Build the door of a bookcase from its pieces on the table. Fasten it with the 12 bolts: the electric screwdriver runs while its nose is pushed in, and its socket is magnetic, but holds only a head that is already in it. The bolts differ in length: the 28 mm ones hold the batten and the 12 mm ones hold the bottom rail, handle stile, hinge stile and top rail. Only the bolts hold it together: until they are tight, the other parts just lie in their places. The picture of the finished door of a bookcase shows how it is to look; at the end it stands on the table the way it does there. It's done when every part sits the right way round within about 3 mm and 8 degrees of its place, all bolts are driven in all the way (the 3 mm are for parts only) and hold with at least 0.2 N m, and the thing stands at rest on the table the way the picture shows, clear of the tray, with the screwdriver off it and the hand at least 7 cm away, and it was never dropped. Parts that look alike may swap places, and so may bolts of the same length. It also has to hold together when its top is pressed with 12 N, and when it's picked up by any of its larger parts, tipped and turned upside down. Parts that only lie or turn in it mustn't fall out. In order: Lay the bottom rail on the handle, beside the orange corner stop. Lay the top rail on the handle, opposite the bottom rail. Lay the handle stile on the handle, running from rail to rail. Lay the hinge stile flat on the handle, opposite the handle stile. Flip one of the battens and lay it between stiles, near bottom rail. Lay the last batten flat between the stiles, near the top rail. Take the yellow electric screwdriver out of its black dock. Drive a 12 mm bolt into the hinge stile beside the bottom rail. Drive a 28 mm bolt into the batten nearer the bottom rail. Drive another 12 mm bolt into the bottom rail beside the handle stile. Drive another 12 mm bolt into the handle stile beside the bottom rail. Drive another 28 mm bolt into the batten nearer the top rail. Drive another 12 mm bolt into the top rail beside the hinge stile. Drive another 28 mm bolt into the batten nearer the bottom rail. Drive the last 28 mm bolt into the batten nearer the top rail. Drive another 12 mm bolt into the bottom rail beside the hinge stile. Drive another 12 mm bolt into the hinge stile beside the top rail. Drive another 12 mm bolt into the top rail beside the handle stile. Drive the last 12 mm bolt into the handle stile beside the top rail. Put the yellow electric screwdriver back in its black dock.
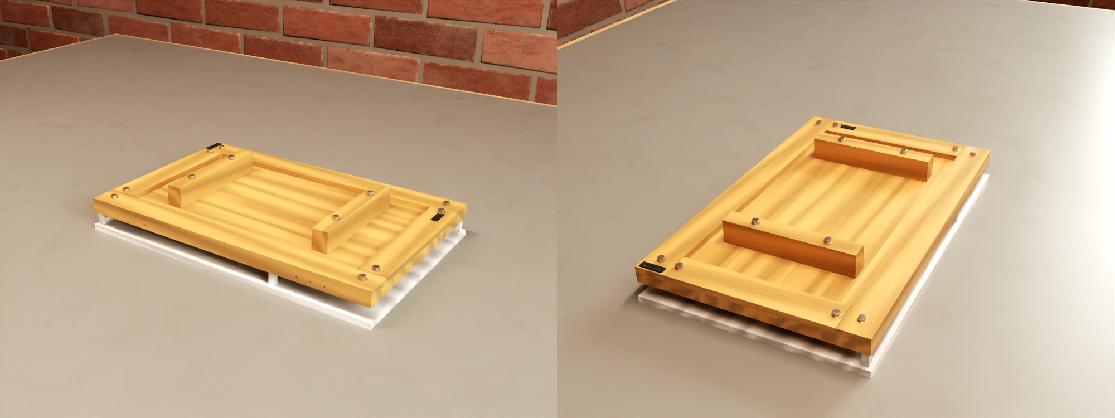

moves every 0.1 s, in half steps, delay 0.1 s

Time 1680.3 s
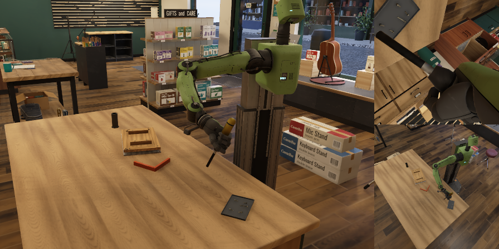C521 R541622518508508401589545511000t535565602i520539566m505538566r490535560e507574627

R478506498502504499500 B500500557
R471508497502504499500 B500500549
R464508496502506499500r499508495 B500500540
R459508495 B500500531
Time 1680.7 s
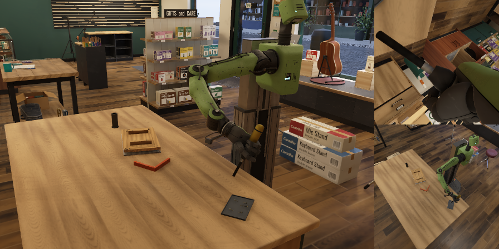C521 R565624505523509403586544524000t535565602i520539566m506538566r490535560e517575609

R456510494502506499500 B500500521
R454512493502506499500 B500500512
R452512494502506499500 B503500504
R455510495r499508494 B511500500
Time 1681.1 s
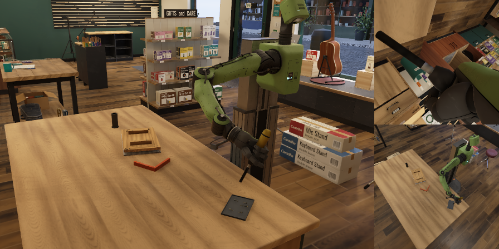C521 R568626499525509404586544527000t535565602i520539566m505538566r490535560e522577603

R465508495502504499500 B523500499
R482506492 B535500499
R497502493 B545500500
B554500500
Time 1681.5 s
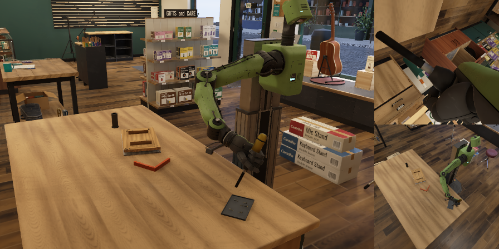C521 R564628491523509403587543525000t535565602i520539566m505538566r490535560e526579596

B561500500
B566500499
B569500500
B568500500
